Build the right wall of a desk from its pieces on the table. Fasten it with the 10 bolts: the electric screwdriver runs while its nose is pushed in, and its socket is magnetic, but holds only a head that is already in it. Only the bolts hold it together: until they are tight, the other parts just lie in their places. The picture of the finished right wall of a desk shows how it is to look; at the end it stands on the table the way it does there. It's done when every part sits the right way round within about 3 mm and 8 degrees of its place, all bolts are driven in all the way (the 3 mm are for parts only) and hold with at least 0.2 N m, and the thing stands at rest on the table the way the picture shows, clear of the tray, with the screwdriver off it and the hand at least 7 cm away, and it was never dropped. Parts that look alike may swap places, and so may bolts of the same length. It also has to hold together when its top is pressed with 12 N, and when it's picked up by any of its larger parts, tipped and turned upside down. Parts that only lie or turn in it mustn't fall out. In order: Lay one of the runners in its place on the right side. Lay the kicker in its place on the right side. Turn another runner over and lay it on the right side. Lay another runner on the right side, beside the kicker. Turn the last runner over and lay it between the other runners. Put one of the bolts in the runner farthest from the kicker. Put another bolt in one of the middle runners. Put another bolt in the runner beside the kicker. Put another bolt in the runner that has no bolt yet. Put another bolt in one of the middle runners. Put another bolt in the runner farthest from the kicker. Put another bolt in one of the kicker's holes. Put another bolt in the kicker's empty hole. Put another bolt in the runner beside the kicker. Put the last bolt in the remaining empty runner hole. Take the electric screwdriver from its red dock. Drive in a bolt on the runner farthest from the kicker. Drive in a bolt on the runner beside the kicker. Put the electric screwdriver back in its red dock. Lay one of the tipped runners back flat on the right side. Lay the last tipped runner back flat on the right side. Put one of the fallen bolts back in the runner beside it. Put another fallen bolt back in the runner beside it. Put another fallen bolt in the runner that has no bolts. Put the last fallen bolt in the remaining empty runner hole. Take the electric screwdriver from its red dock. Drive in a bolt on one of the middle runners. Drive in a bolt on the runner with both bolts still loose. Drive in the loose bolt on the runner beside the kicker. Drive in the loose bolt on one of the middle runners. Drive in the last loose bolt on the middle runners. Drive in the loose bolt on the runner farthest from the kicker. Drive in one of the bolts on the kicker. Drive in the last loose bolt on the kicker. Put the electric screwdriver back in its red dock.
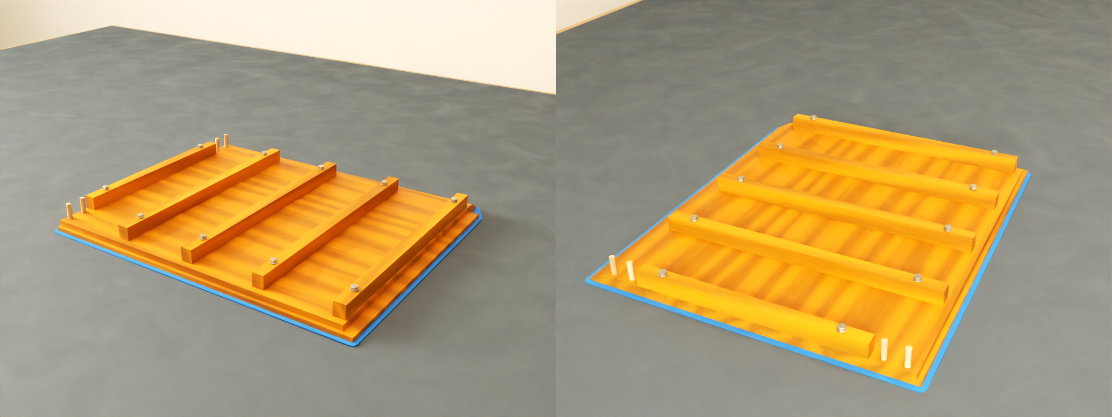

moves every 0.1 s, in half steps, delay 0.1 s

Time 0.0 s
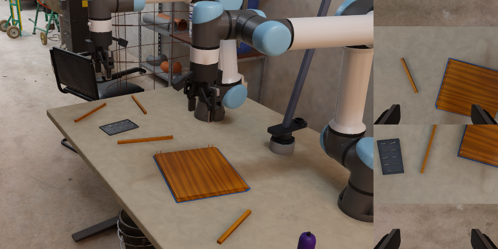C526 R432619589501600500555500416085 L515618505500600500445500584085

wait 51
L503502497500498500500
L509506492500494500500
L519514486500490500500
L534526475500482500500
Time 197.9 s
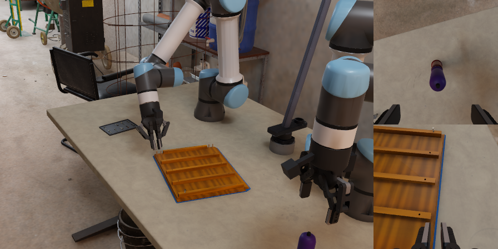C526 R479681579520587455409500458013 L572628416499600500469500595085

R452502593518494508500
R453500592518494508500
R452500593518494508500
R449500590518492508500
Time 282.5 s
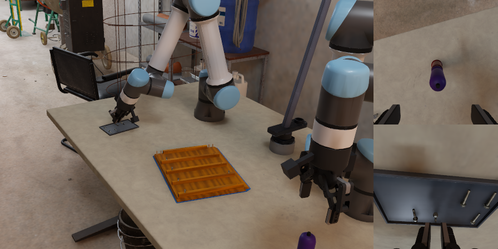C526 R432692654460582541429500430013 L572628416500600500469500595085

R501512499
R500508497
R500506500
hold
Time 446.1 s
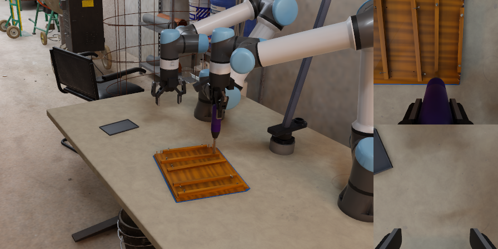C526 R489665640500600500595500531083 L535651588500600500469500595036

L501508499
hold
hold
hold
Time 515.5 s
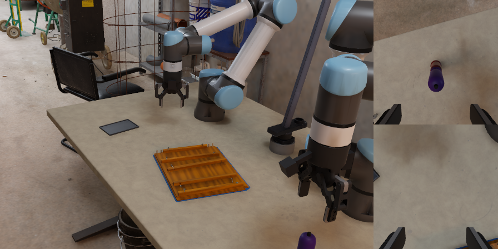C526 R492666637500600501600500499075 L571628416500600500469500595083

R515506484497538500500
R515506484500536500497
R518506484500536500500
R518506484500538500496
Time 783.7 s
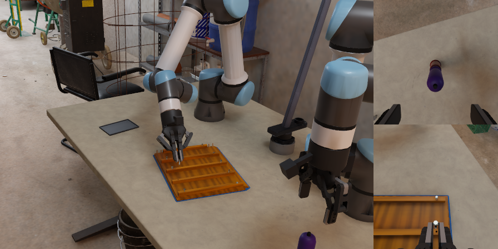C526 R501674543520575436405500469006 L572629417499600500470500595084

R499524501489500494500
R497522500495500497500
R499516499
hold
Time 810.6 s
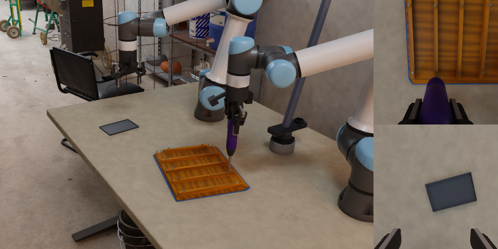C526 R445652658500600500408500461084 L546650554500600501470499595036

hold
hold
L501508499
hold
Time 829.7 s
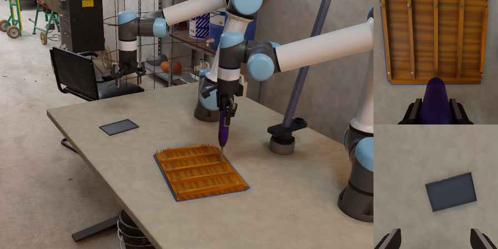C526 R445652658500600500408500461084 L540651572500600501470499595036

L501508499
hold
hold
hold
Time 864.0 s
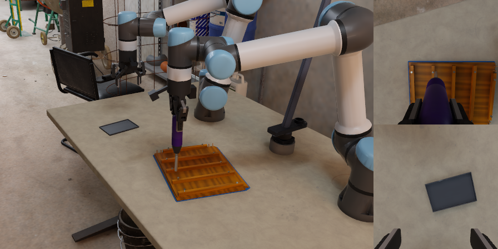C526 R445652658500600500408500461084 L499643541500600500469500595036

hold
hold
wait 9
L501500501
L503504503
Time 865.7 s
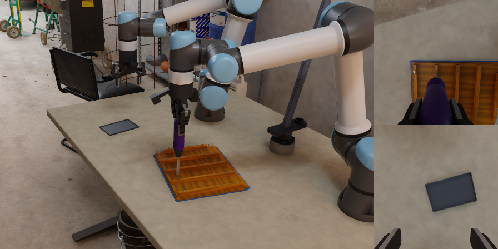C526 R445652658500600500408500461084 L501645540500600500469500595036

L501506501
L500502500
L500500500
hold
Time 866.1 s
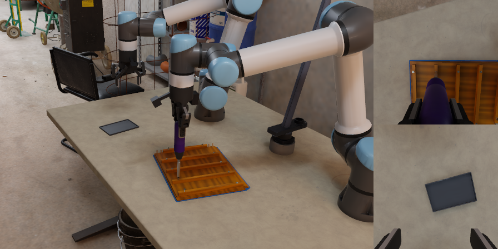C526 R445652658500600500408500461084 L501647540500600500469500595036

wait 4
L500500500
L500504500
L500506500
L500506500
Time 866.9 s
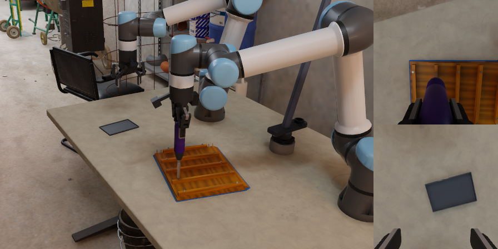C526 R445652658500600500408500461084 L501648540500600500469500595036

L500506500
L500508500
hold
hold
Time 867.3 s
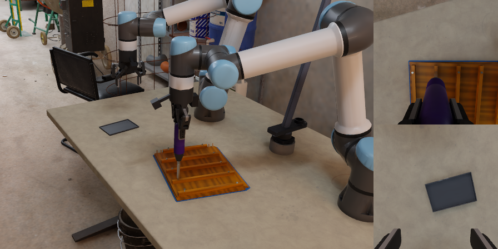C526 R445652658500600500408500461084 L501649540500600500469500595036

L500508500
hold
L503508500
L503508500
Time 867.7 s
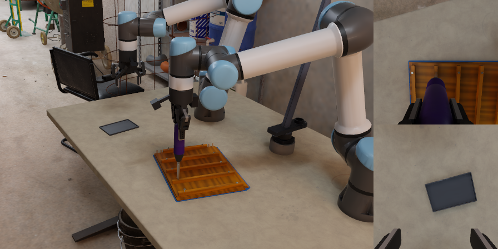C526 R445652658500600500408500461084 L501649540500600500469500595036

hold
L500508500
hold
hold
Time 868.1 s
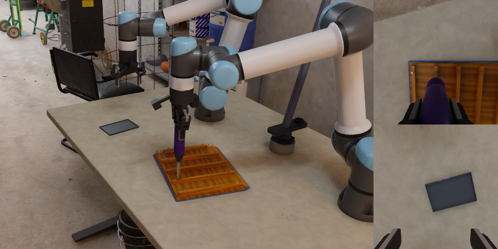C526 R445652658500600500408500461084 L501650540499600500469500595036

L500508500
hold
hold
L503510500
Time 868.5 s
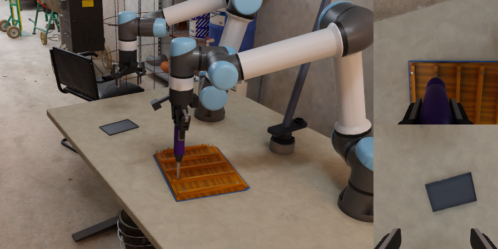C526 R445652658500600500408500461084 L501650540500600500469500595036

hold
L500508500
hold
hold
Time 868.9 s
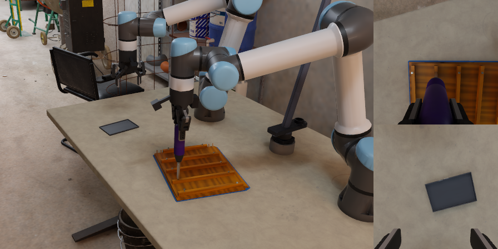C526 R445652658500600500408500461084 L501650540500600500469500595036

hold
hold
L503510500
hold
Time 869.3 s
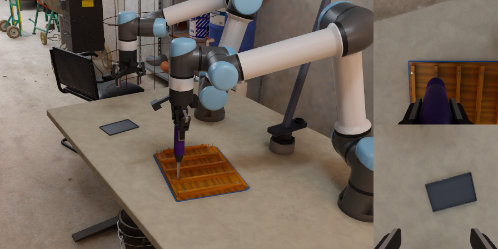C526 R445652658500600500408500461084 L501650540500600500469500595036

L500508500
hold
hold
hold
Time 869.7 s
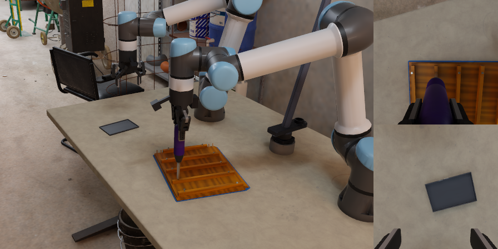C526 R445652658500600500408500461084 L501650540500600500469500595036

hold
L500510500
hold
hold
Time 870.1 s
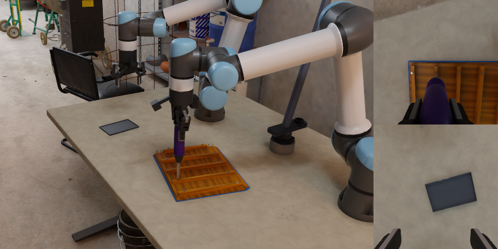C526 R445652658500600500408500461084 L501650540500600500469500595036

hold
hold
hold
hold
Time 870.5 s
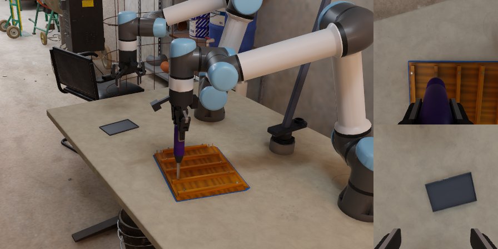C526 R445652658500600500408500461084 L501650540500600500469500595036

hold
L503510500
hold
L500508500
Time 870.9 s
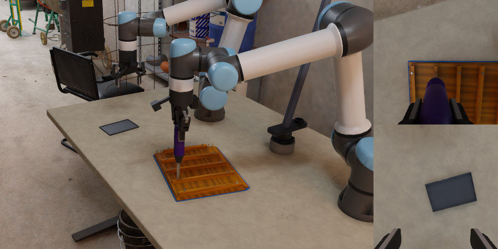C526 R445652658500600500408500461084 L501651540500600500469500595036

L500508500
hold
hold
L500510500
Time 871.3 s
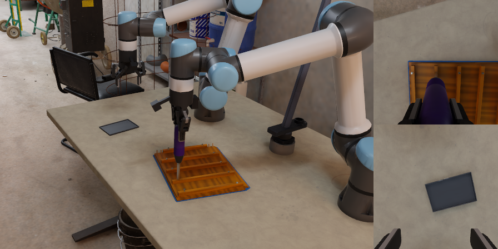C526 R445652658500600500408500461084 L501651540500600500469500595036

hold
hold
hold
hold
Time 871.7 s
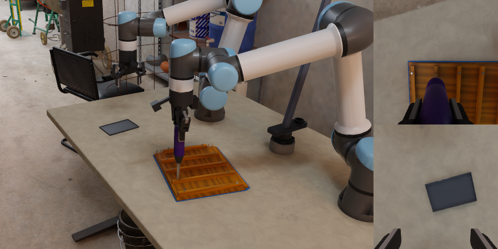C526 R445652658500600500408500461084 L501651540500600500469500595036

hold
hold
hold
hold
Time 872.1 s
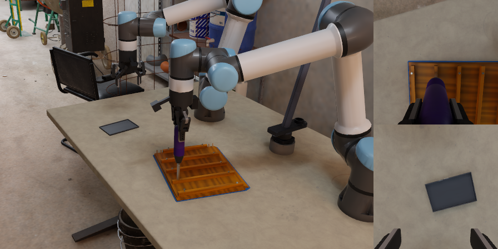C526 R445652658500600500408500461084 L501651540500600500469500595036

hold
hold
L501510499
hold
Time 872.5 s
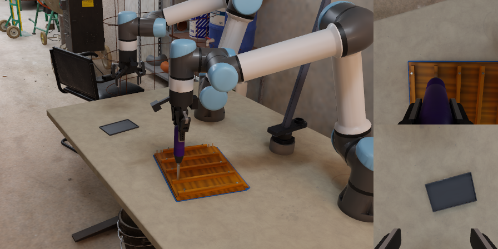C526 R445652658500600500408500461084 L501651540500600500469500595036

L500508500
hold
hold
hold
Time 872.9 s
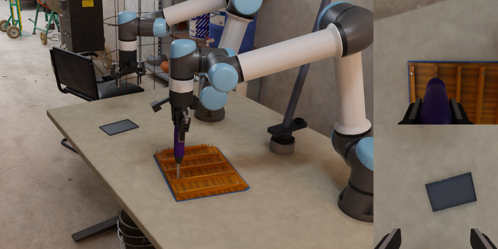C526 R445652658500600500408500461084 L501651540500600500468500595036

hold
hold
L503510500
hold
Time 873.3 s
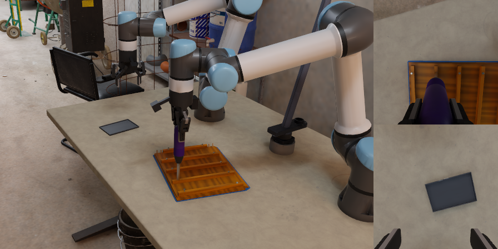C526 R445652658500600500408500461084 L501651540500600500469500595036

hold
L500508500
hold
hold
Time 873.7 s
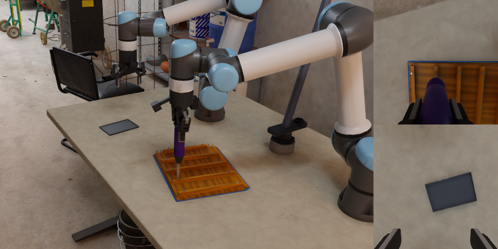C526 R445652658500600500408500461084 L501651540499600500469500595036

hold
hold
hold
hold
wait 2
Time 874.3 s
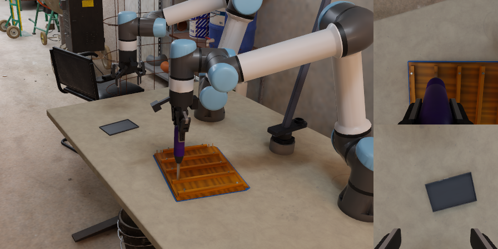C526 R445652658500600500408500461084 L501651540500600500469500595036

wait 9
L500506500
L501500499
L503494500
L503484500
L501474499
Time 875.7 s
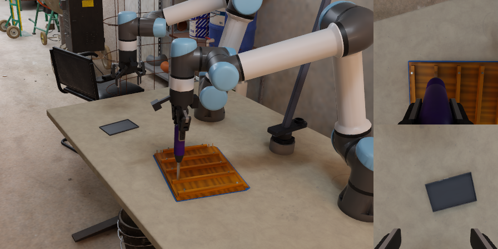C526 R445652658500600500408500461084 L501650540499600500469500595036

L502464490
L504466480
L509474465
L510482448
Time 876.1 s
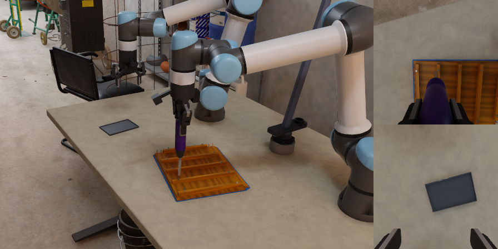C526 R445652658500600500408500461084 L502644537500600500469500595036

L511490443
L510496445501500499500
L510498457
L506500471
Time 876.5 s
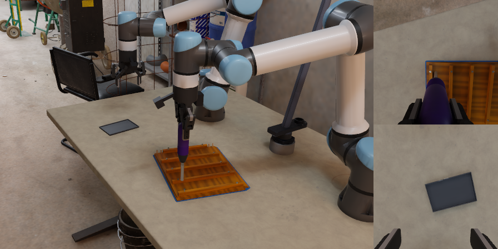C526 R445652658500600500408500461084 L504642525500600501469499595036

L504498483
hold
hold
hold
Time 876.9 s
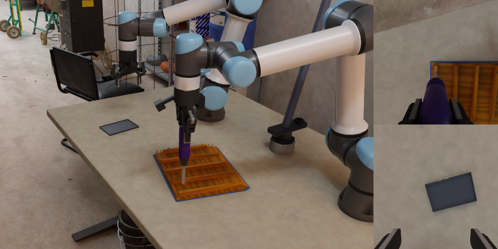C526 R445652658500600500408500461084 L505642522500600501469500595036

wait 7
L500498500
L500502500
L503506500
L506512500
L507514502
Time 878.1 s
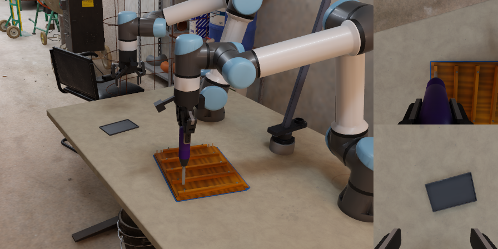C526 R445652658500600500408500461084 L505643523500600501469500595036

L504516502
L503512500
L501508501
hold
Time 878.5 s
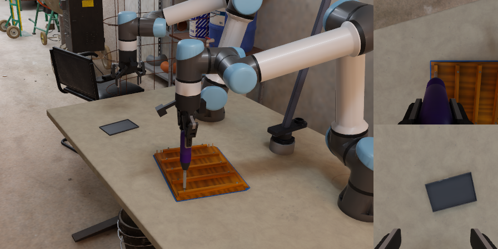C526 R445652658500600500408500461084 L506647523500600501469500595036

hold
L500498500
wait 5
L501498499
L503498497
hold
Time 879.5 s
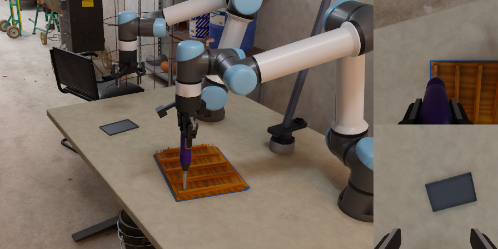C526 R445652658500600500408500461084 L506648523500600501469500595036

hold
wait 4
L500500500
L500504500
L500506500
